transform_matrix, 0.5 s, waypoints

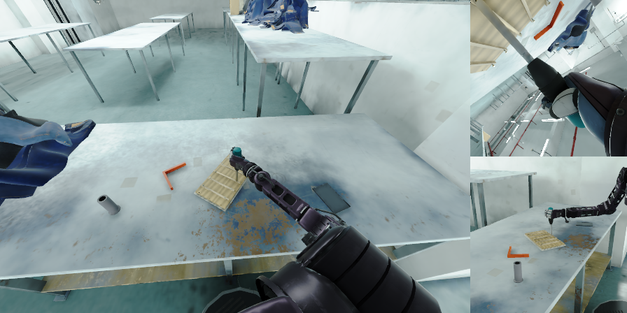R 566 -361 186, 82 -57 3, 57 82 -7, 0, tips 14 38 101, 17 44 103, 4 38 101, -10 39 100, -22 48 91. Base. Head -34 44. Camera 119 -49 694, 59 -40 -70, -56 -83 0
matrix: -0.015 0.569 0.822 0.566 -0.076 0.819 -0.569 -0.361 -0.997 -0.071 0.031 0.186; gripper: 0.000; thumb: 0.014 0.038 0.101; index: 0.017 0.044 0.103; middle: 0.004 0.038 0.101; ring: -0.010 0.039 0.100; little: -0.022 0.048 0.091
base: 0.000 0.000 0.000
head: -0.594 0.776

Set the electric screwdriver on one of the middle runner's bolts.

matrix: -0.018 0.569 0.822 0.567 -0.075 0.819 -0.568 -0.364 -0.997 -0.072 0.028 0.186; thumb: 0.016 0.057 0.092; index: 0.016 0.025 0.093; middle: 0.004 0.037 0.100
